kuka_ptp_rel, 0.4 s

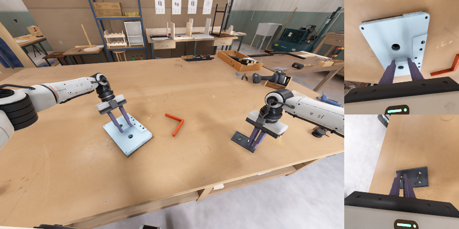R joints 82 47 -94 76 -94 86 -95, 514 -343 30, -10 -7 -99, 82 57 -12, 11. L joints 86 39 -104 46 -56 90 -123, 521 312 51, -28 -38 -88, 81 -59 0, 43. Torso joints 312. Base. Camera 152 11 526, 73 9 -68, 13 -99 0

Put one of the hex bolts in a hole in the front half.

R: PTP_REL {A1 0.66, A2 0.29, A3 0.26, A4 0.50, A5 0.23, A6 0.84, A7 0.14}
R: GRIP(6.8)
L: GRIP(33.3)
